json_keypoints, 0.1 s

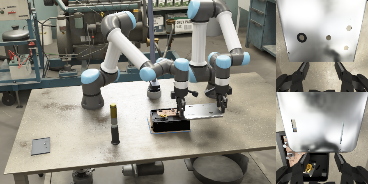R 463 64 121, 1 -1 -100, 100 -4 1, 66. L 472 294 125, 0 2 -100, -100 3 0, 67. Camera 2127 -376 1045, -90 11 -43, 14 99 -3
{"right": {"points": [462.8, 65.4, 240.9, 420.5, 65.9, 120.6, 506.5, 62.8, 121.1]}, "left": {"points": [472.3, 291.5, 244.7, 428.8, 295.7, 124.9, 515.3, 292.7, 124.6]}}

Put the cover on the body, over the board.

{"right": {"points": [447.6, 27.6, 241.9, 404.7, 29.0, 121.8, 490.7, 25.9, 121.9]}, "left": {"points": [457.1, 243.9, 242.8, 414.0, 245.7, 122.8, 500.0, 242.8, 122.7]}}
